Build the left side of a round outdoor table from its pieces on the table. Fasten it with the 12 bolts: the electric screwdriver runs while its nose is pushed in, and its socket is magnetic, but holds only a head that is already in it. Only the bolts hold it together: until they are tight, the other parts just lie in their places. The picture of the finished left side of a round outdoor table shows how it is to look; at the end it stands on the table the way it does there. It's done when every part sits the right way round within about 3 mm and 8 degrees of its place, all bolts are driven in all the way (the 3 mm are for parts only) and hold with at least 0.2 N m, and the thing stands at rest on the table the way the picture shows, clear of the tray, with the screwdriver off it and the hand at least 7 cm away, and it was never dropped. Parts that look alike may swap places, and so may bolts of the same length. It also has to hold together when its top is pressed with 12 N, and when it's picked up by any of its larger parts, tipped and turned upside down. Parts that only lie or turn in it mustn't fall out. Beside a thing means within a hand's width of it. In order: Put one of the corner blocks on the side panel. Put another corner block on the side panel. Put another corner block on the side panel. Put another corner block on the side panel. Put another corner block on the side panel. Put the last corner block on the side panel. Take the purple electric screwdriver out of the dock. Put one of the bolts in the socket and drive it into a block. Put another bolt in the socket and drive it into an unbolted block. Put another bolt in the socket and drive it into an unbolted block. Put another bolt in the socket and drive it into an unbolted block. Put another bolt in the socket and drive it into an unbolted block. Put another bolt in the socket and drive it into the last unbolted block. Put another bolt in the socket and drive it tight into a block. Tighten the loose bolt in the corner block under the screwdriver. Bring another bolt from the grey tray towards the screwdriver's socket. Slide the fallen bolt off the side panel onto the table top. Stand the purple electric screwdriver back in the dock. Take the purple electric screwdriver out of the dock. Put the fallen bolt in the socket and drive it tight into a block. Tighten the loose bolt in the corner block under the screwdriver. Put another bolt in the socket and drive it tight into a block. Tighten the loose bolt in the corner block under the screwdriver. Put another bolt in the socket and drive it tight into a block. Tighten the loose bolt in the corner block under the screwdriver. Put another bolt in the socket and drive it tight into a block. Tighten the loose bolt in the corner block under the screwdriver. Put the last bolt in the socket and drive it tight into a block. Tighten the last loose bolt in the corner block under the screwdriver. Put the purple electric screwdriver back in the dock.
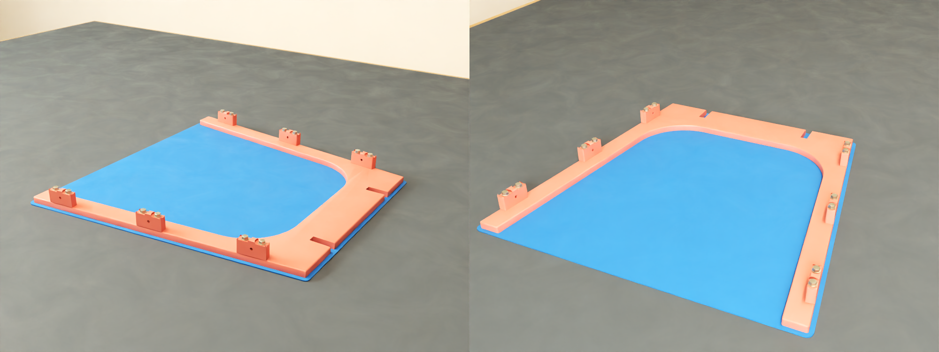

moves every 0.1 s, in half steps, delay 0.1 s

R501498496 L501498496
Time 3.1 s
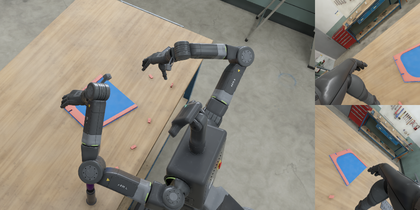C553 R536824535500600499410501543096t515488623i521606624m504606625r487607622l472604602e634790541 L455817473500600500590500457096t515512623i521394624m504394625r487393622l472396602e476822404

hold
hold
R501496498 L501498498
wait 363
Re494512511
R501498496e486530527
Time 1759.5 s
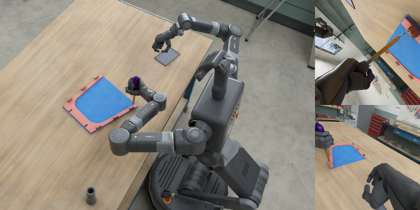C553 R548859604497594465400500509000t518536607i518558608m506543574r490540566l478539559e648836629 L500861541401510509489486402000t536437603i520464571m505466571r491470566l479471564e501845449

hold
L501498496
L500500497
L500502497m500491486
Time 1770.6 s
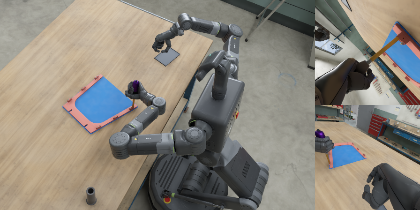C553 R548859604497594465400500509000t518536607i518558608m506543574r490540566l478539559e648836629 L500868540401509509490486402000t536437603i520464571m505466571r491470566l479471565e502851448

hold
L498506496
hold
L498506496m500491486l500490482
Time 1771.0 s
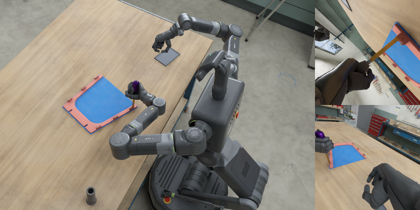C553 R548859604497594465400500509000t518536607i518558608m506543574r490540566l478539559e648836629 L500868540401509509490486401000t536437603i520464571m505466571r491470566l478471564e502851447

hold
L498506496
hold
L498506496
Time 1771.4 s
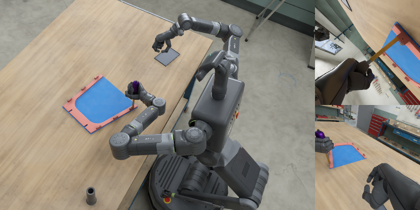C553 R548859604497594465400500509000t518536607i518558608m506543574r490540566l478539559e648836629 L500868540401509509490486401000t536437603i520464571m505466571r491470566l478471565e502851447

hold
L498506496i502492486
hold
hold
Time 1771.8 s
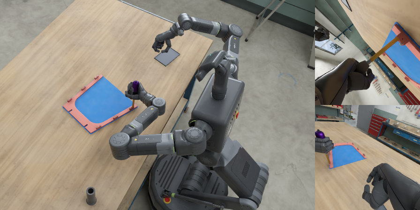C553 R548859604497594465400500509000t518536607i518558608m506543574r490540566l478539559e648836629 L500869540401509509490486401000t536437603i520465571m505466571r491470566l479471564e502851447

Lm500491486
L499506494
hold
hold
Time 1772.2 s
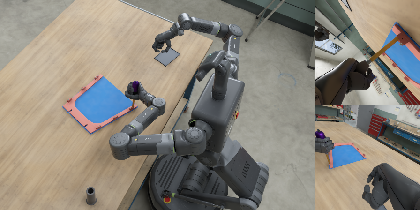C553 R548859604497594465400500509000t518536607i518558608m506543574r490540566l478539559e648836629 L500869539401509509490486401000t536437603i520464571m505466571r491470566l478471565e502851447

L498506496
hold
hold
Lr498488490l501490482
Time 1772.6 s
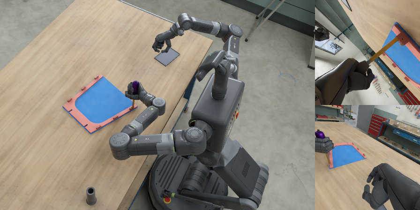C553 R548859604497594465400500509000t518536607i518558608m506543574r490540566l478539559e648836629 L500869539401509509490487401000t536437603i520464571m505466571r491470566l478471565e502851447

hold
hold
Lm501491487
hold
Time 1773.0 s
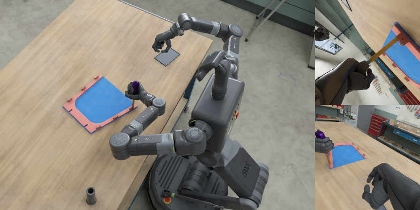C553 R548859604497594465400500509000t518536607i518558608m506543574r490540566l478539559e648836629 L500869539401509509490487401000t536437603i520464571m505466571r491470566l479471565e502851447

hold
hold
hold
Lm500491486
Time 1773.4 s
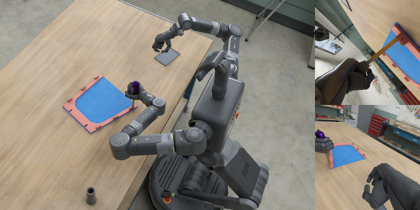C553 R548859604497594465400500509000t518536607i518558608m506543574r490540566l478539559e648836629 L500869539401509509490487401000t536437603i520464571m506466571r491470566l479471565e502851447

Li501492486l500490482
hold
hold
hold
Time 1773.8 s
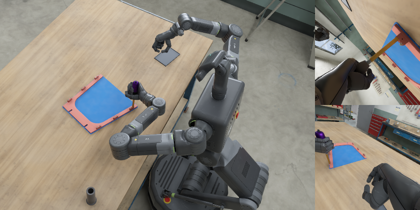C553 R548859604497594465400500509000t518536607i518558608m506543574r490540566l478539559e648836629 L500869539401509509490487401000t536437603i520464571m506466571r491470566l479471565e502851447

hold
hold
Lm499491486
L501502496499496502500
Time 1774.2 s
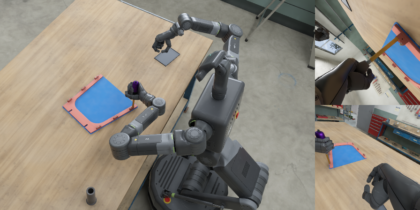C553 R548859604497594465400500509000t518536607i518558608m506543574r490540566l478539559e648836629 L500869539401509509490487401000t536437603i520464571m506466571r491470566l479471565e502851447

L501496496499494502500
L501494496499494502500
L503492497500496500500
L503490497500496500500l499490482
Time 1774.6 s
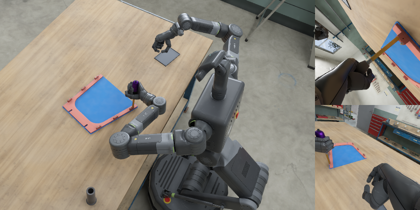C553 R548859604497594465400500509000t518536607i518558608m506543574r490540566l478539559e648836629 L500868539401510507492486401000t536437603i520464571m505466571r491470566l479471565e502851449

L503488497500498500500m500491486r499488490
L503486497
L503490497
L500492497
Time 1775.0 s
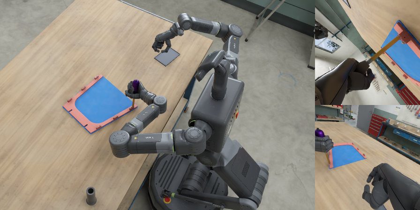C553 R548859604497594465400500509000t518536607i518558608m506543574r490540566l478539559e648836629 L500867539401509505494486401000t536437603i520464571m505466571r491470566l478471565e502851450

hold
Ll500490482
hold
hold
hold
Li501492485
hold
Lm501491486
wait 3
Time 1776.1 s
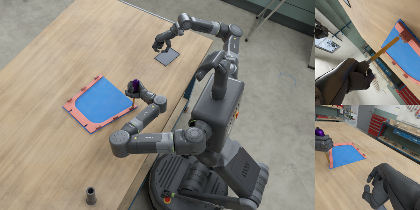C553 R548859604497594465400500509000t518536607i518558608m506543574r490540566l478539559e648836629 L500866539401509505494486401000t535437603i520464571m506466571r491470566l479471565e502851450

Lm500491486
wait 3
Li502492485
L497496495500502497500
L490494490500504497500
L487494487500506500500m499491486r498488490l500490481
L488498490500506500500
L491500492
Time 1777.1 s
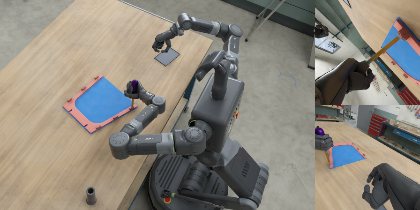C553 R548859604497594465400500509000t518536607i518558608m506543574r490540566l478539559e648836629 L499866538401510506492486401000t536437603i520464571m506466571r491470566l479471565e502850446

L495498496501502498500
hold
L500496497
hold
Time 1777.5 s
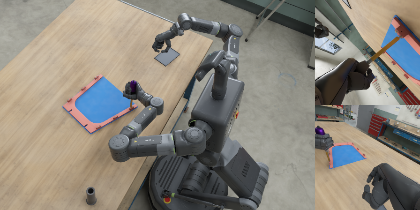C553 R548859604497594465400500509000t518536607i518558608m506543574r490540566l478539559e648836629 L497866537401510509490486402000t536437603i520464571m505466571r491470566l479471564e502849444

Lm500491486
hold
Li501492485
hold
Ll501490482
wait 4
L500498497
Lr499488490e498492499
hold
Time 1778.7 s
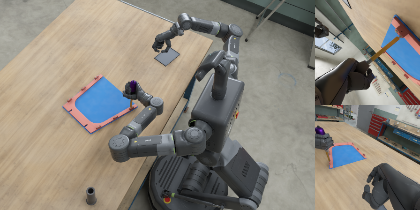C553 R548859604497594465400500509000t518536607i518558608m506543574r490540566l478539559e648836629 L497866537401510509490486402000t535437603i520464571m505466571r491470566l479471565e502849443

Ll500490482
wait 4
Lm501491486
hold
hold
L501498496
Ll499490482
Lm500491486
L501502498
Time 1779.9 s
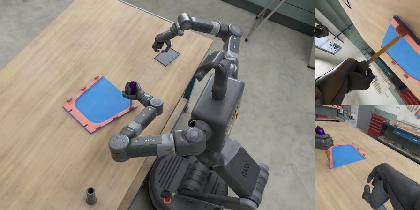C553 R548859604497594465400500509000t518536607i518558608m506543574r490540566l478539559e648836629 L497866537401510509490486402000t535437603i520464571m506466571r491470566l479471565e502849443

L501504498
L501506498
L501504498m499491486
L501496498
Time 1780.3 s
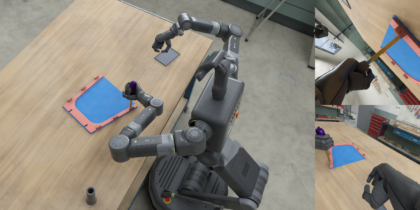C553 R548859604497594465400500509000t518536607i518558608m506543574r490540566l478539559e648836629 L497867537401509509490486401000t535437603i520464571m506466571r491470566l478471565e502849443

Lr498488489
hold
Ll500490482
hold
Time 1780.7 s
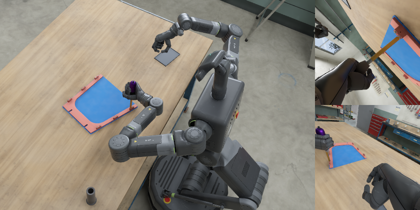C553 R548859604497593465400500509000t518536607i518558608m506543574r490540566l478539559e648836629 L497867537401510509490486402000t535437603i520464571m505466571r491470566l478471565e502849443

Lr498488490
L501498496
Lm500491486
hold
L503500497500500500500
L501502496
L500504497499500502500r499488490
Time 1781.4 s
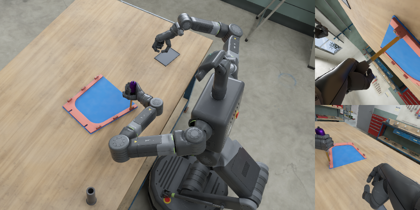C553 R548859604497594465400500509000t518536607i518558608m506543574r490540566l478539559e648836629 L497867537401509509490486402000t535437603i520464571m505466571r491470566l479471565e502849443

L498506496
L498510496
L498510496500500503500
L498512496
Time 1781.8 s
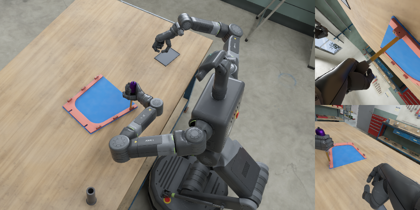C553 R548859604497594465400500509000t518536607i518558608m506543574r490540566l478539559e648836629 L497868537401509509490486402000t535437603i520464571m505466571r491470566l479471565e502850443

hold
L498508496m501491486
L498508496l501490481
hold
